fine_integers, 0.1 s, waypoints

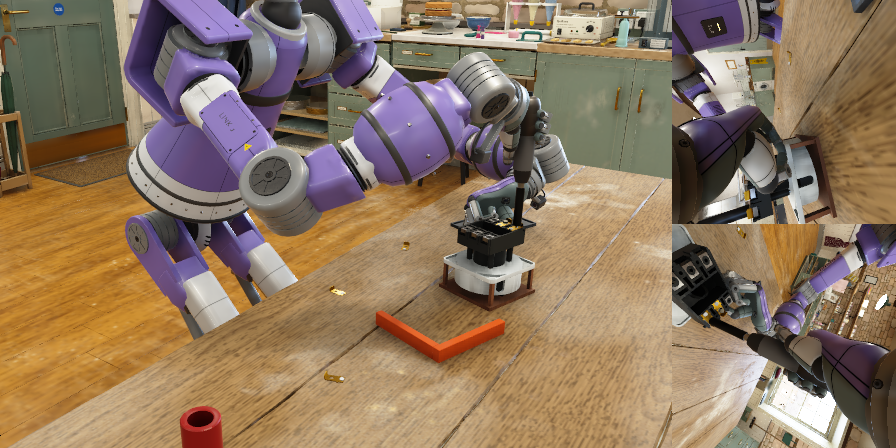R 586 65 1007, 66 65 -37, -73 67 -15, 0, tips 65 96 79, 21 36 80, 5 32 72, -11 30 66. L 497 52 813, 38 -75 -54, 89 45 0, 0, tips 17 -41 106, 19 -50 107, 7 -45 63, -10 -43 55. Base. Camera 883 -948 1254, -53 77 -36, 82 57 0
58619,6540,100710,-8853,17652,4040,0,6451,9631,7896,2096,3615,7975,475,3191,7173,-1084,3014,6591,49693,5238,81254,11549,18809,-6361,0,1687,-4052,10600,1937,-5020,10717,686,-4468,6283,-1002,-4340,5547,0,0,0

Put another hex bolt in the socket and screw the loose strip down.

58822,6578,100046,-8909,17670,3967,0,6409,9551,8059,2098,3609,7824,474,3366,6761,-1083,3200,6257,49654,5307,80459,11570,18838,-6356,0,1956,-5143,10021,2176,-4110,10133,682,-4440,6347,-1001,-4348,5550,41,2,0
